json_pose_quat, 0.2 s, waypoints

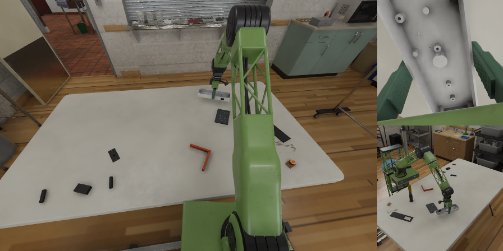R 976 26 64, 1 0 -100, -97 23 -1, 76. Base. Head 2 48. Camera 19 197 747, 67 2 -74, 3 -100 0
{"arm": {"position": [0.976, 0.026, 0.064], "rotation": [0.004, -0.619, 0.785, -0.001], "gripper": 0.076}, "base": [0.000, 0.000, 0.000], "head": [0.034, 0.836]}

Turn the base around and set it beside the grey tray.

{"arm": {"position": [0.976, 0.006, 0.064], "rotation": [0.005, -0.620, 0.784, -0.001], "gripper": 0.069}}
